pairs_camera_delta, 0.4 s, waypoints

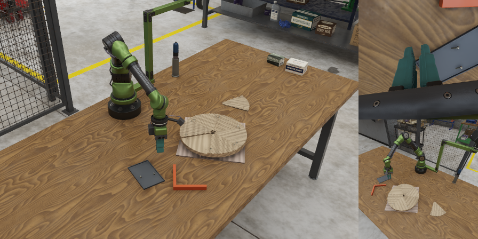R -82 121 1595, -2 87 50, 19 49 -85, 11. Camera 1079, 2 -82 -57

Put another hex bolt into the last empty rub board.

position x=-24 y=+21 z=-20 rotation rx=-1.3 ry=+21.6 rz=+12.7
